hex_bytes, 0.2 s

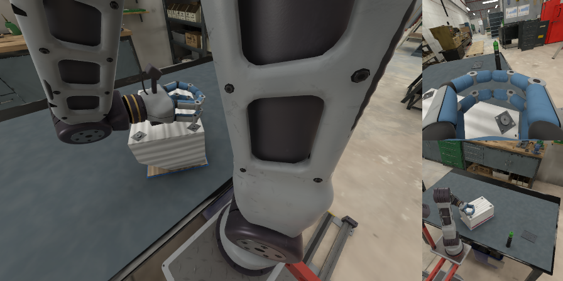R -31 203 356, 79 19 58, 57 13 -81, 0, tips 18 -7 130, 18 6 129, -18 8 131, -18 -9 131. Base. Camera 441, 0 72 70, 100 0 0

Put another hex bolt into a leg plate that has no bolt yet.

77D8327438C2871707FFF800800800800800800800800800800800800800800800
